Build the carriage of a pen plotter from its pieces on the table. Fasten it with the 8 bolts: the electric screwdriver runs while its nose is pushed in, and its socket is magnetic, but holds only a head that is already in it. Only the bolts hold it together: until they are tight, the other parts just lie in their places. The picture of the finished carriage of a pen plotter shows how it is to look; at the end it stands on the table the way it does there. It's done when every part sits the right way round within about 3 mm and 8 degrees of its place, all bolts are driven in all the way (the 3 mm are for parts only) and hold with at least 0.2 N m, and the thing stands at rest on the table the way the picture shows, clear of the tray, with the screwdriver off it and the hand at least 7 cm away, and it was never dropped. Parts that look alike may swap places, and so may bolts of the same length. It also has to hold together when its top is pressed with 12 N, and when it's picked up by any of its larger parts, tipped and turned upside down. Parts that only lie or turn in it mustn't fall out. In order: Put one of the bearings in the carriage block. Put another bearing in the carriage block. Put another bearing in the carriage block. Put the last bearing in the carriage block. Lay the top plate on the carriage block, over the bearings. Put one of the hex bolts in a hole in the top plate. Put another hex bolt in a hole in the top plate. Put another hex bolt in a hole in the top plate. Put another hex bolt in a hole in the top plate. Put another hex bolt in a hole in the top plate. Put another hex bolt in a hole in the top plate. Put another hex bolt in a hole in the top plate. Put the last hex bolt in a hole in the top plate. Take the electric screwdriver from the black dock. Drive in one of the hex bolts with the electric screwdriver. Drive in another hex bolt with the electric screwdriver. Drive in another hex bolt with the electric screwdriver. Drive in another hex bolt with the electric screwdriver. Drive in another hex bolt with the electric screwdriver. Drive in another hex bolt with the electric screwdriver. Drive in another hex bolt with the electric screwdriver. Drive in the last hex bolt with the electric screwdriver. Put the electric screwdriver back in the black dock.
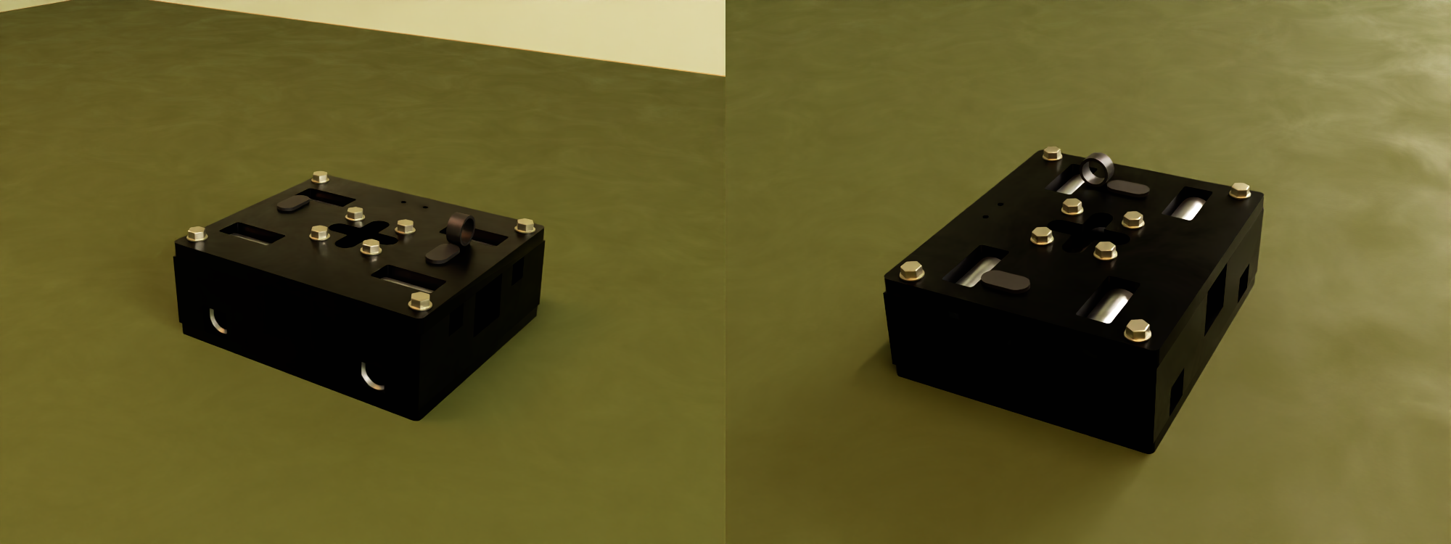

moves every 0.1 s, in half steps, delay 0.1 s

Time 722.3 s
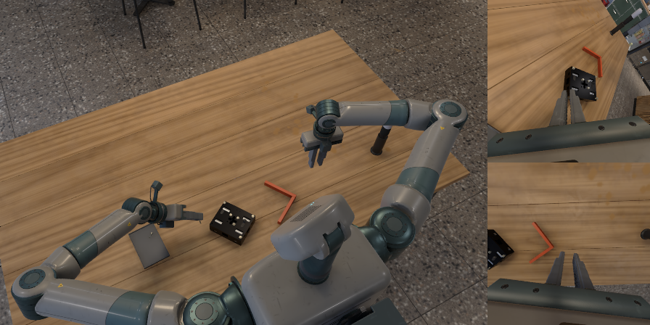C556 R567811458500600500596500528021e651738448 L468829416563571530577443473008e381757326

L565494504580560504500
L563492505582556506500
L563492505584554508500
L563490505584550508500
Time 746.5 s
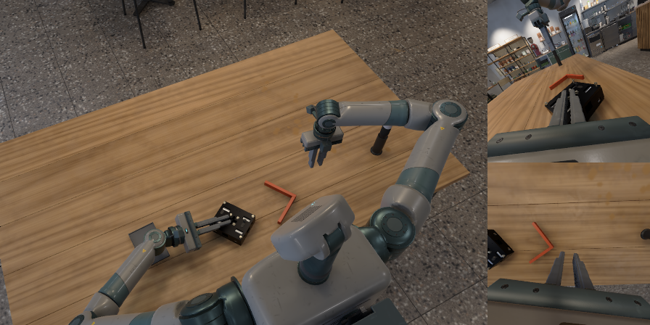C556 R567811458500600500596500528021e651739448 L491836417588521542536526411008e399804312

hold
hold
hold
hold
hold
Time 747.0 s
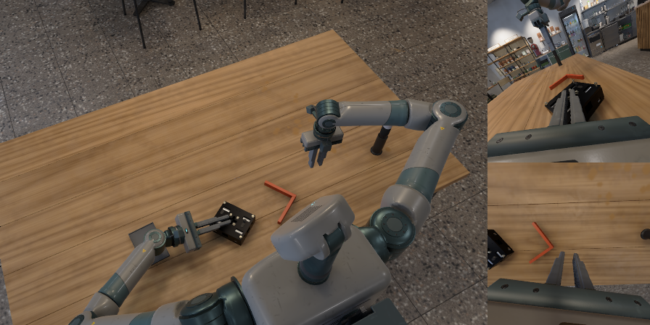C556 R567811458500600500596500528021e651739448 L491836417588521542536526411008e399804312

hold
hold
hold
hold
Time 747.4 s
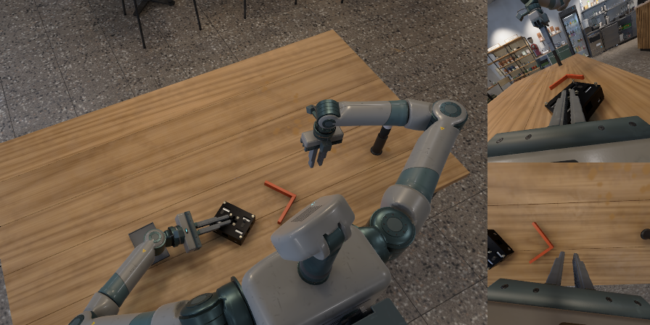C556 R567811458500600500596500528021e651739448 L491836417588521542536526411008e399804312

hold
hold
hold
hold
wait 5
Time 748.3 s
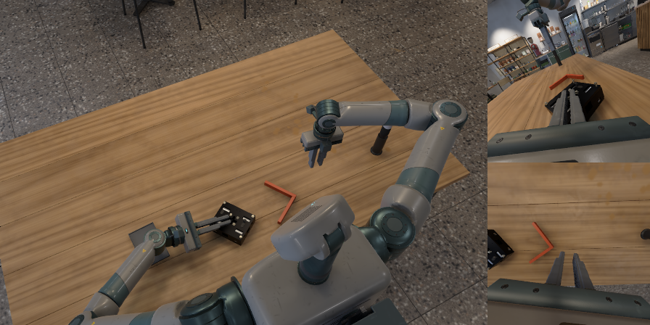C556 R567811458500600500596500528021e651739448 L491836417588521542536526411008e399804312

hold
hold
hold
hold
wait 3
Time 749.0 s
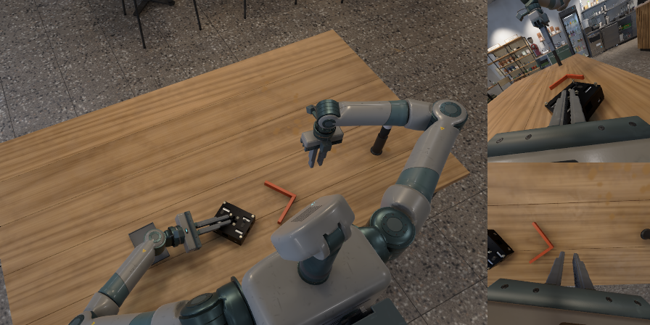C556 R567811458500600500596500528021e651739448 L491836417588521542536526411008e399804312

hold
hold
hold
hold
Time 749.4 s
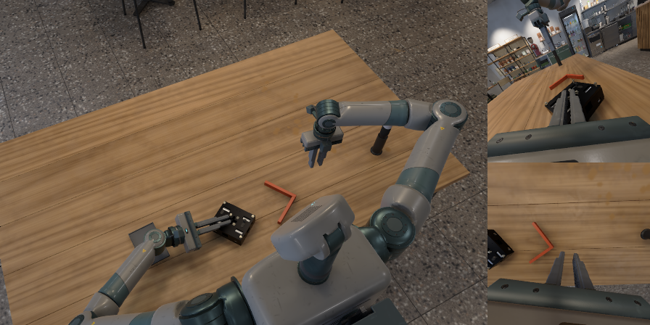C556 R567811458500600500596500528021e651739448 L491836417588521542536526411008e399804312

hold
hold
hold
hold
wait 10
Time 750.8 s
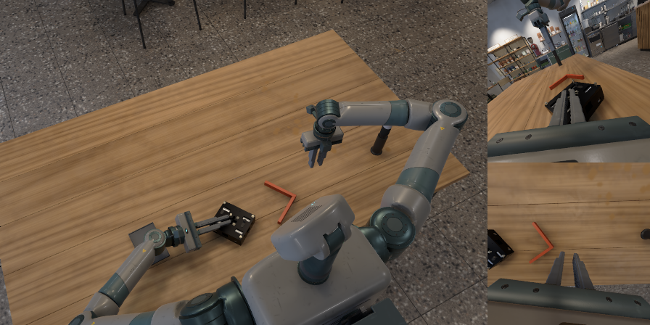C556 R567811458500600500596500528021e651739448 L491836417588521542536526411008e399804312

hold
hold
hold
hold
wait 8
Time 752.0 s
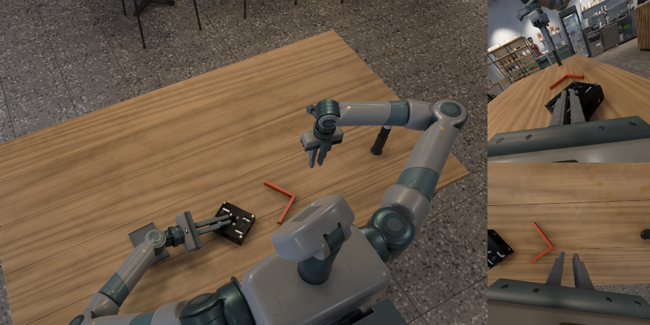C556 R567811458500600500596500528021e651739448 L491836417588521542536526411008e399804312

hold
hold
hold
hold
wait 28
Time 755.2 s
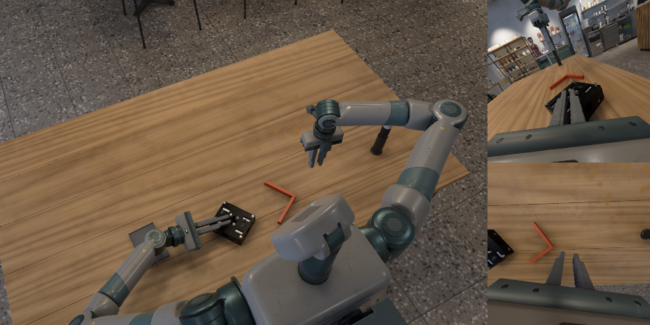C556 R567811458500600500596500528021e651739448 L491836417588521542536526411008e399804312

hold
hold
hold
hold
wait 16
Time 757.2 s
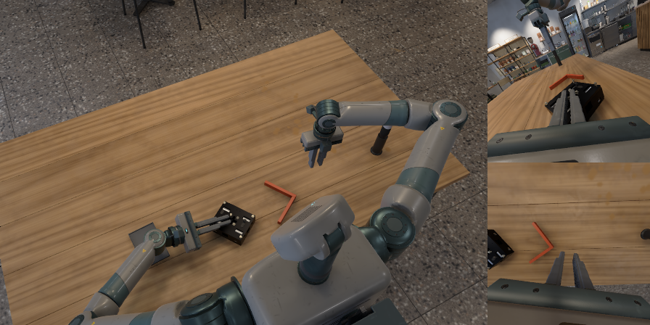C556 R567811458500600500596500528021e651739448 L491836417588521542536526411008e399804312

hold
hold
hold
hold
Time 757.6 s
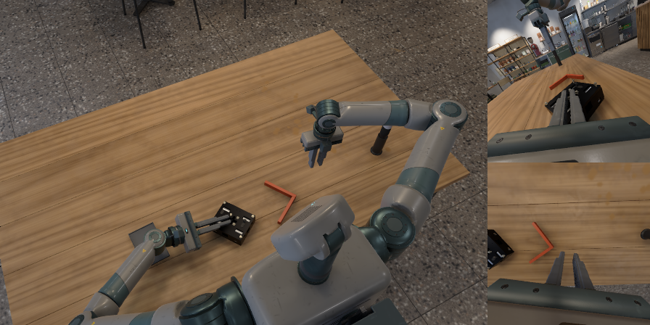C556 R567811458500600500596500528021e651739448 L491836417588521542536526411008e399804312

hold
hold
hold
hold
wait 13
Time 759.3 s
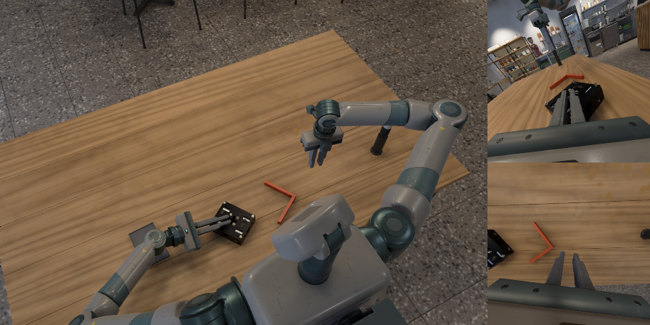C556 R567811458500600500596500528021e651739448 L491836417588521542536526411008e399804312

hold
hold
hold
hold
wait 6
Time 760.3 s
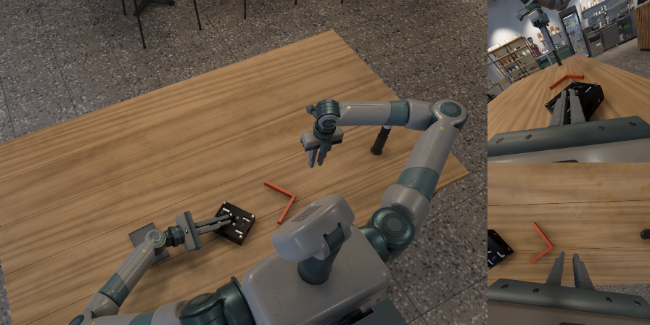C556 R567811458500600500596500528021e651739448 L491836417588521542536526411008e399804312

hold
hold
hold
hold
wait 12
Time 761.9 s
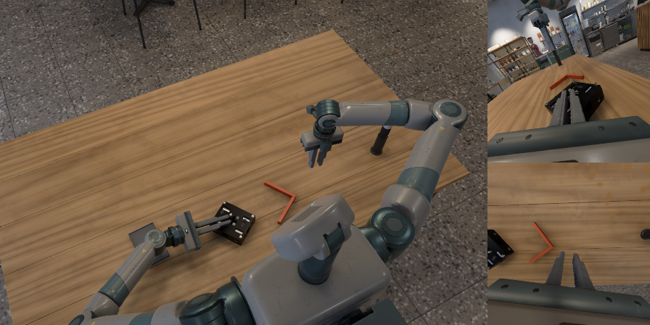C556 R567811458500600500596500528021e651739448 L491836417588521542536526411008e399804312

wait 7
L500498498500500500514
L500498498500500500508
hold
hold
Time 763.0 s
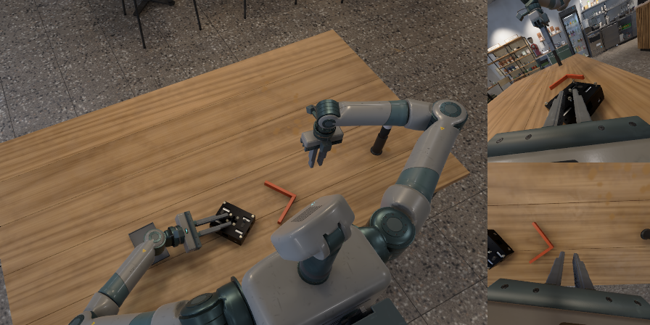C556 R567811458500600500596500528021e651739448 L491836417588521542536526411016e399804312

hold
L500492498
L498482498
L490470498494498503500
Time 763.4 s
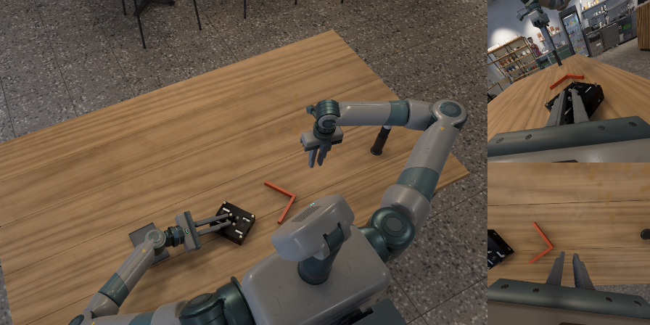C556 R567811458500600500596500528021e651739448 L491836417588521542536526411016e399803312

L479462495489496508500
L457466494476492516500
L432474492463488522500
L408484492450482530500e432354518
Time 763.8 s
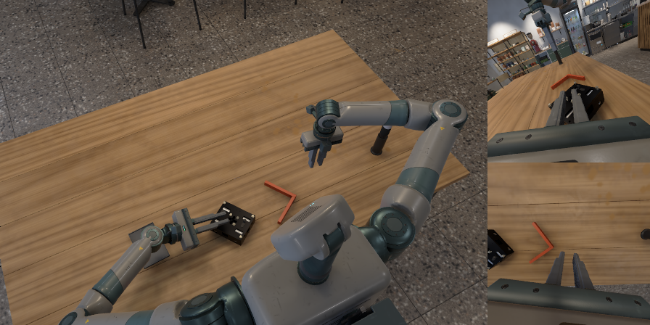C556 R567811458500600500596500528021e651739448 L488832417587527542537522410016e394796313

L391492490445476535500
L383500489441470537500
L379506488441466539500
L377510488443464541500
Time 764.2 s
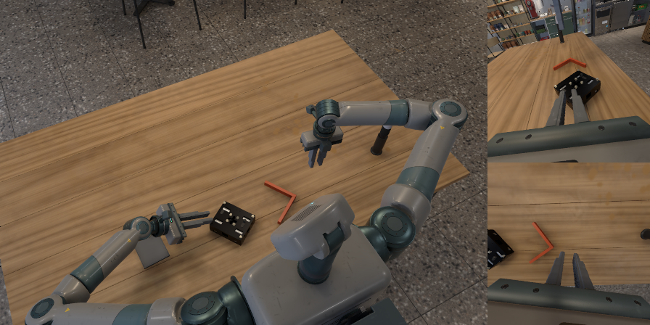C556 R567811458500600500596500528021e651738448 L473830415575553540545503411016e384774315

L377512488445460541500
L375518488448456542500
L375524488450454544500e493444535
Re498496502 L375528488454452545500
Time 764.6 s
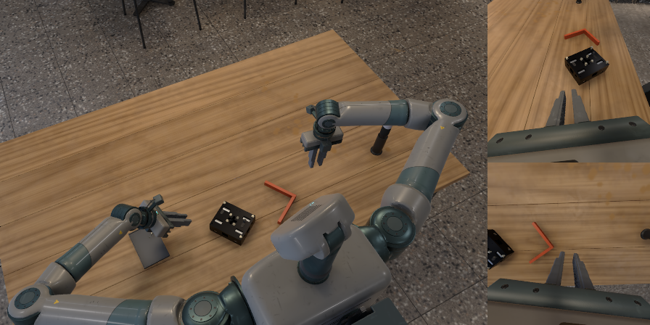C556 R567811458500600500596500528021e651738448 L453832414553578533564489424016e380759317

L375528490456452547500e501462548
Re498494502 L383528489464454544500
L399536487470458541500
L426538491478468532500
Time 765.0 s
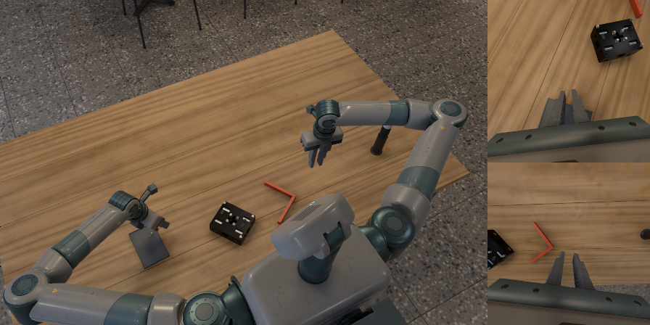C556 R567811458500600500596500528021e651738448 L433837412524594522584491446016e380752323

L454546491485478522500
L477542495
L490534498
L497522496
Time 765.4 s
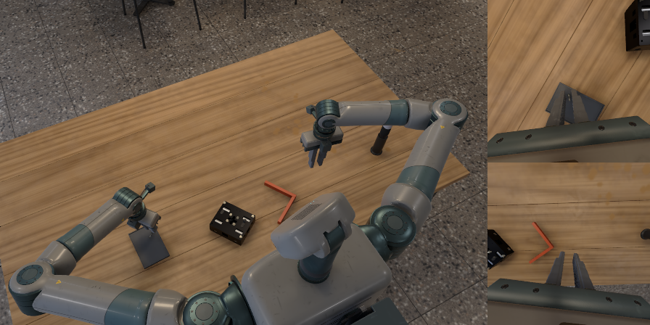C556 R567811458500600500596500528021e651738448 L423844411507599515592499460016e381752328

hold
hold
hold
hold
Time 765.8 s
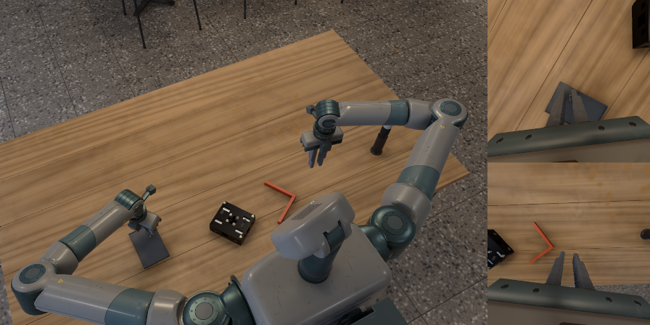C556 R567811458500600500596500528021e651738448 L422847411506599515592500460016e381754329

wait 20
L500502500
L500506500500502500500
L500512500
L502516500500504500500
L502518498
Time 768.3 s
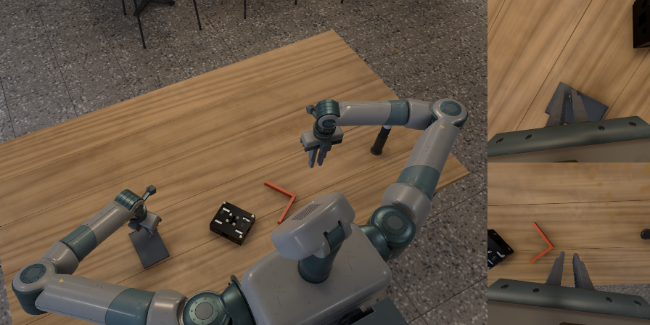C556 R567811458500600500596500528021e651738448 L422847411507599514591500460016e382754329

L502516498
L500510498
hold
hold
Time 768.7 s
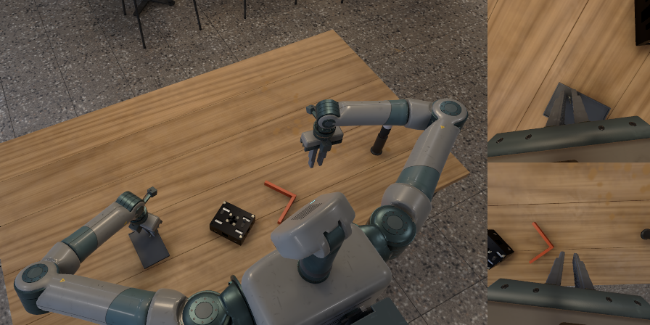C556 R567811458500600500596500528021e651738448 L423850411507599514591500458016e382756329

L500500498500500500484
hold
L496502501
hold
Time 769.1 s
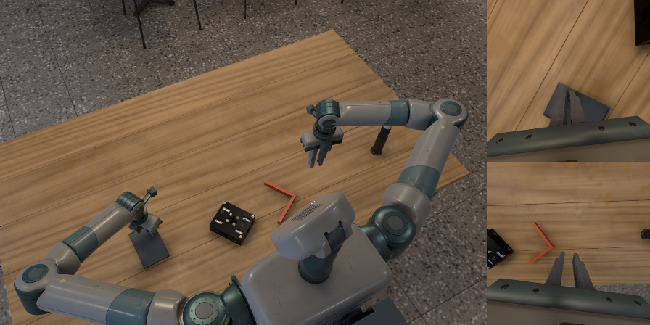C556 R567811458500600500596500528021e651738448 L423850411507599514591499458008e382756329

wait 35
L500496498
L500490498
L500476498
L504458499500502500500
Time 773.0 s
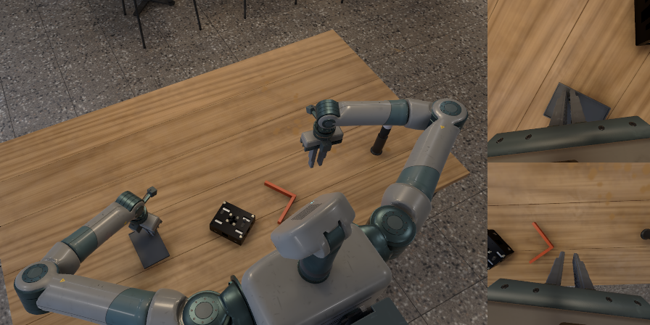C556 R567811458500600500596500528021e651738448 L422850411507599514591500458008e382756329

L514444500497508494500
L528442500496518488500
L543446502495532479500
L561456501493546467500
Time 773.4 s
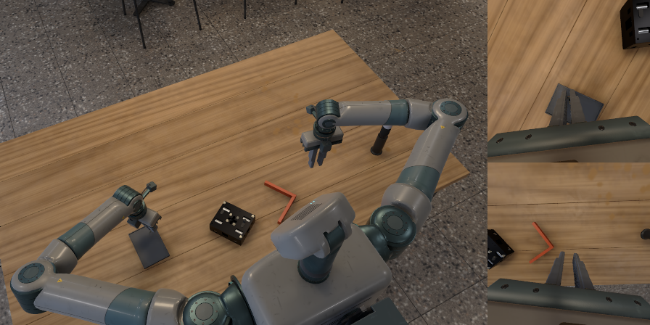C556 R567811458500600500596500528021e651738448 L425842411511599513588496453008e381752329

L575464503494556458500
L585468503497562452500
L589468503500564447500
L592468504504564445500
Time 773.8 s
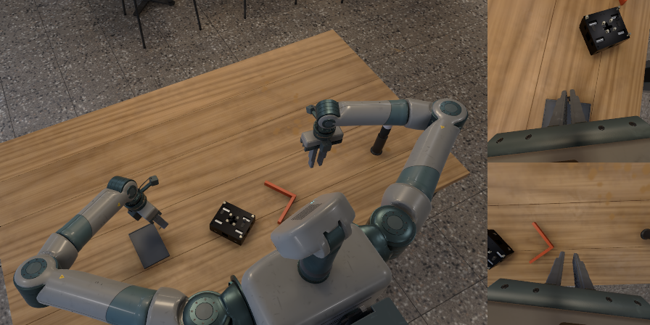C556 R567811458500600500596500528021e651738448 L437836412535594502567477430008e382753332

L589468503509562442500
L589472503513558441500
L587476503517556439500e531558548
L586478505519552438500
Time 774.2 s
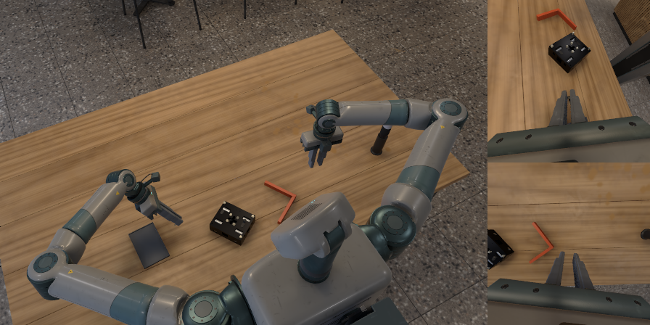C556 R567811458500600500596500528021e651738448 L451831413561578489530465411008e385760339

L586482505523550436500
L585484503524546434500
L583488504528542433500
L581488502528536433500
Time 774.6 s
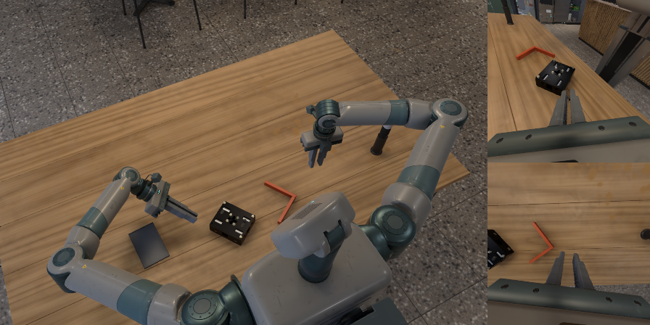C556 R567811458500600500596500528021e651737448 L465829414581555477492472404008e392770347

L571494501527530439500
L559504501523522448500
L541514502518516461500
L526522500
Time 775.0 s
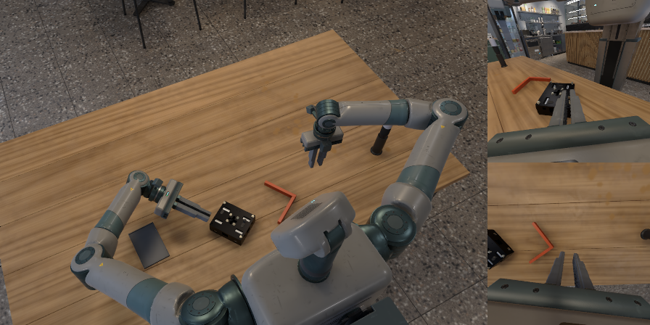C556 R567811458500600500596500528021e651737448 L476829414591528469469495405008e403787354

L512522498506504489500
L506518497
L501512496
L501508496
